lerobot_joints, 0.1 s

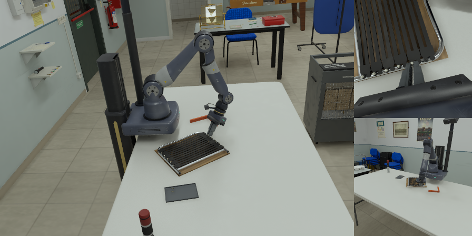R joints -4 57 100 -20 52 -15, 355 -38 37, -43 -30 -85, -57 82 0, 6. Torso joints 531. Base. Camera 399 -1564 986, -13 87 -48, 99 9 -10
{"j1.pos": -4.0, "j2.pos": 56.9, "j3.pos": 100.4, "j4.pos": -19.5, "j5.pos": 51.9, "j6.pos": -14.6, "grip.pos": 6, "t1.pos": 530.6, "forward.pos": 0.0, "left.pos": 0.0, "turn_left.pos": 0.0}

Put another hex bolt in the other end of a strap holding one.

{"j1.pos": -4.0, "j2.pos": 57.2, "j3.pos": 100.2, "j4.pos": -19.5, "j5.pos": 51.8, "j6.pos": -14.6, "grip.pos": 0, "t1.pos": 530.6, "forward.pos": 0.0, "left.pos": 0.1, "turn_left.pos": 0.0}
